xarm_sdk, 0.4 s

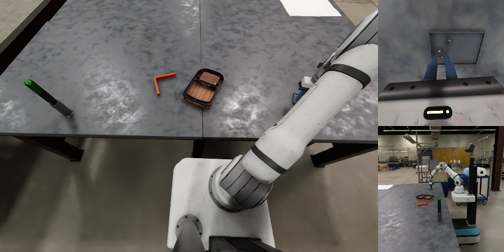R 514 -413 30, 0 0 -100, -25 -97 0, 16. Base. Camera -11 153 658, 48 2 -88, 4 -100 0
arm.set_servo_cartesian([514.0, -412.9, 30.4, 179.9, 0.0, -14.6])
arm.set_gripper_position(125)
base.move(0.0, 0.0, 0.0)

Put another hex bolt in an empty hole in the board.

arm.set_servo_cartesian([513.1, -413.1, 25.7, 179.7, -0.1, -14.5])
base.move(0.1, 0.0, 0.0)
